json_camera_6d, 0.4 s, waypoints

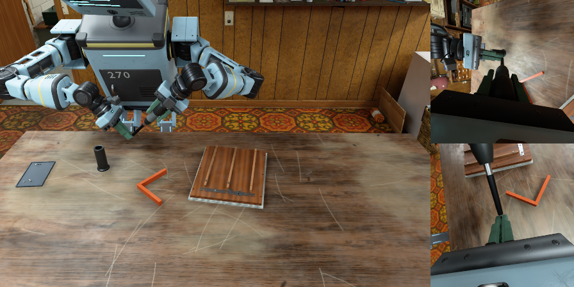R -324 -30 1248, 61 69 40, -11 57 -82, 2. L -214 -103 1181, -70 54 47, 71 62 34, 36. Base. Camera 1587, 0 -83 -56
{"right": {"position": [-0.324, -0.030, 1.248], "rotation": [0.789, -0.451, -0.418, -0.108, 0.568, -0.816], "gripper": 0.002}, "left": {"position": [-0.214, -0.103, 1.181], "rotation": [0.107, -0.565, 0.818, 0.708, 0.621, 0.337], "gripper": 0.036}, "base": [0.000, 0.000, 0.000]}

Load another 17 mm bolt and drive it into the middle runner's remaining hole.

{"right": {"position": [-0.318, -0.035, 1.245], "rotation": [0.784, -0.459, -0.419, -0.106, 0.566, -0.818], "gripper": 0.000}, "left": {"position": [-0.215, -0.102, 1.182], "rotation": [0.100, -0.567, 0.818, 0.716, 0.612, 0.337], "gripper": 0.000}, "base": [0.000, 0.000, 0.000]}
